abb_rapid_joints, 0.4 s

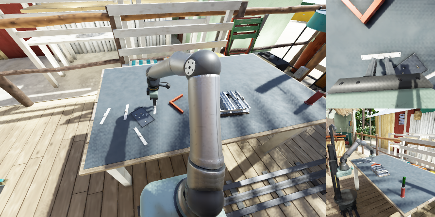R joints 13 38 29 92 -21 55 -56, 594 71 45, 0 0 -100, -98 19 0, 23. Torso joints 380. Base. Camera 10 134 630, 66 -14 -74, -20 -98 0
MoveAbsJ [12.7,38.4,28.8,92.4,-21.5,54.9,-56.0], vmax, fine, tool0;
g_MoveTo 23.1;
Set_torso [379.8];
Set_base [0.0,0.0,0.0];

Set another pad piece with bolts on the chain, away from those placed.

MoveAbsJ [12.3,39.5,28.1,93.1,-22.2,53.0,-55.5], vmax, fine, tool0;
